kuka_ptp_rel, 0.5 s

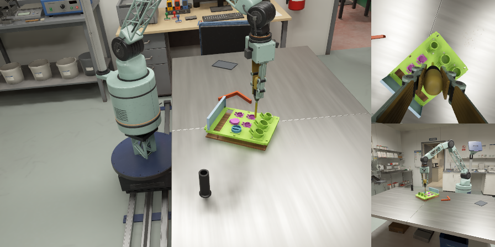R joints 96 36 87 0 57 127, -53 -830 975, 1 1 -100, -68 -73 -1, 34. Torso joints 6. Base. Camera -1257 -1310 1708, 66 49 -57, 55 -83 -9

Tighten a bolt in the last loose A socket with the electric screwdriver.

PTP_REL {A1 -1.54, A2 1.58, A3 -1.79, A4 0.03, A5 0.20, A6 1.53}
GRIP(24.5)
